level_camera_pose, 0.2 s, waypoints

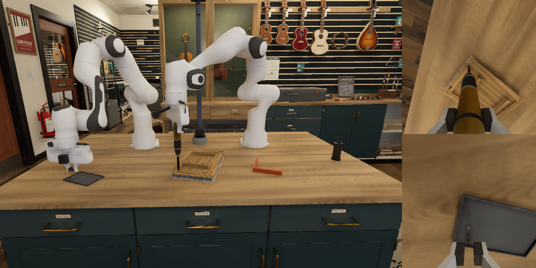R -585 417 952, 0 100 0, 99 0 -15, 11. L -105 234 953, -1 100 0, -42 -1 91, 31. Camera 463, 0 26 97, 100 1 0
R354604488500600500599500485011 L474558488499600500458499591031

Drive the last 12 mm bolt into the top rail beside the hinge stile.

L474560489499600500458500591000
